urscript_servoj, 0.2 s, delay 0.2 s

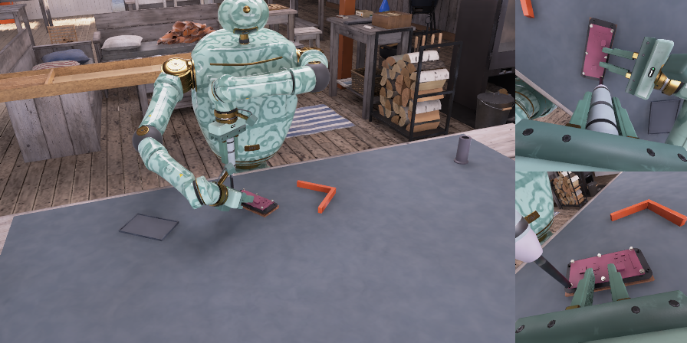R joints 79 27 -77 61 -85 108 -137, 513 -87 797, -53 68 -50, 79 62 1, 23. L joints 111 -9 -90 75 -119 110 86, 469 -121 919, -1 -1 -100, 61 -79 0, 31. Torso joints 209. Base. Camera 1671 -249 1503, -87 15 -47, 20 98 -5
servoj([1.3712, 0.4740, -1.3519, 1.0599, -1.4837, 1.8857, -2.3830]) # right
rq_move(201) # right
servoj([1.9347, -0.1600, -1.5692, 1.3007, -2.0702, 1.9203, 1.5016]) # left
rq_move(182) # left
set_torso([0.209])
set_base([0.000, 0.000, 0.0000])

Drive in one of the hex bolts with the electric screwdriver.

servoj([1.3722, 0.4730, -1.3523, 1.0573, -1.4838, 1.8873, -2.3845]) # right
servoj([1.9248, -0.1585, -1.5776, 1.3015, -2.0749, 1.9133, 1.5038]) # left
rq_move(205) # left
